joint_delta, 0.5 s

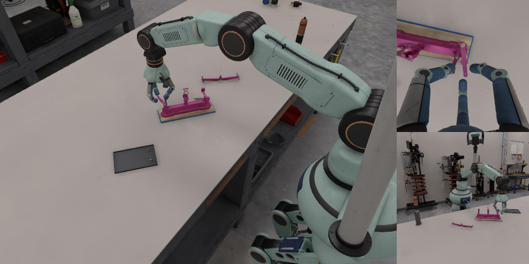R joints -2 59 46 0 66 -33, 662 24 86, 0 0 -100, 82 58 0, 32, tips 0 -25 147, 20 12 147, -20 12 146. Torso joints 253. Base. Camera -14 649 836, 42 -54 -73, -79 -61 -1

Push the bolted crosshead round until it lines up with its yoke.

R490512474498515389499t500502500i500500500m499500500 B500500500
